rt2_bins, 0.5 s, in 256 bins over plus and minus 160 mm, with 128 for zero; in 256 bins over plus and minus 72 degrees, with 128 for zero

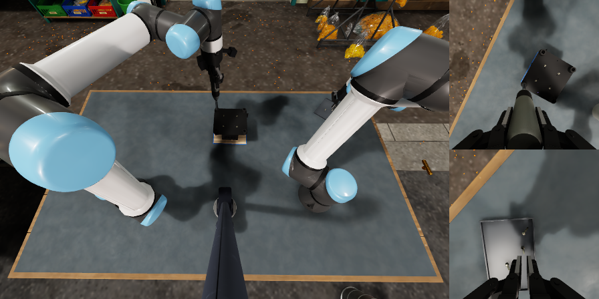R 552 -623 51, -1 0 -100, -70 -71 0, 8. L 468 47 308, 1 -2 -100, -88 -47 0, 36. Camera -99 1 842, 43 0 -90, 1 -100 0

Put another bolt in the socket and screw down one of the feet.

0 128 128 128 128 128 128 228 128 126 128 128 128 128 176
